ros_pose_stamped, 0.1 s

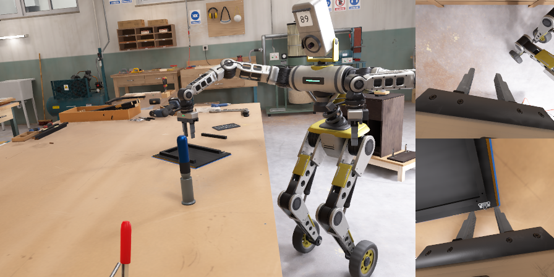R 531 -445 61, 0 0 -100, 11 -99 0, 42. L 354 353 123, -1 0 -100, -85 -52 1, 45. Base. Camera 1554 1046 521, -59 -77 -26, -78 62 -8
right_pose: {position: {x: 0.5308, y: -0.4451, z: 0.0614}, orientation: {x: -0.999, y: -0.053, z: -0.001, w: 0.001}}
right_gripper: {position: 0.0419}
left_pose: {position: {x: 0.3542, y: 0.3528, z: 0.1227}, orientation: {x: 0.873, y: -0.487, z: -0.004, w: 0.002}}
left_gripper: {position: 0.0447}
base: {forward: 0.0000, left: 0.0000, turn_left: 0.000}

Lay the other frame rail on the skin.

right_pose: {position: {x: 0.5308, y: -0.4451, z: 0.0644}, orientation: {x: -0.999, y: -0.053, z: 0.000, w: 0.002}}
left_pose: {position: {x: 0.3543, y: 0.3527, z: 0.1228}, orientation: {x: 0.873, y: -0.487, z: -0.004, w: 0.002}}
